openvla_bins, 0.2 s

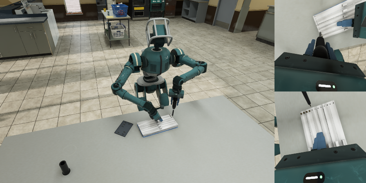R 196 233 1330, 56 57 59, 28 54 -79, 0. L 297 94 1288, 0 82 57, -97 -14 20, 35. Base. Camera 999, 0 -82 -57

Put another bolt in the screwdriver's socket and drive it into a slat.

128 128 128 128 128 128 1 128 132 132 128 128 128 0 128 128 128
